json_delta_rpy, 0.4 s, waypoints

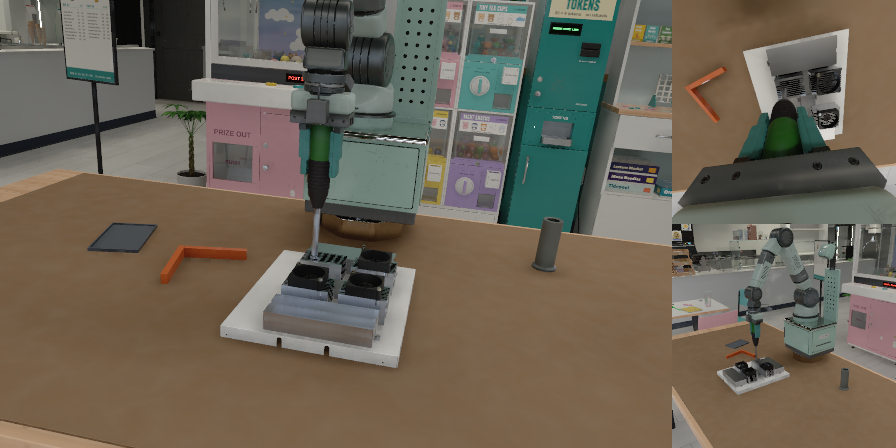R 351 -36 218, 0 0 -100, 1 100 0, 37. Camera 1210 152 428, -93 -17 -33, -20 98 7

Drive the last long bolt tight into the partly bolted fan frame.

{"arm": {"position": {"x": -1.0, "y": 0.4, "z": -5.0}, "rotation": {"roll": -0.1, "pitch": -0.1, "yaw": -0.2}, "grip": 0.01}}
